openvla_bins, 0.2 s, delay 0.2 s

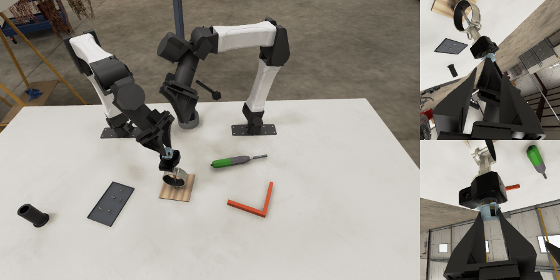R -133 30 651, 64 69 34, 40 -68 61, 26. L -78 -63 673, -30 95 -4, 41 9 -91, 42. Camera 717, -3 -66 -75

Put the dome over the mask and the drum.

128 127 127 130 127 133 74 128 128 128 128 128 128 144
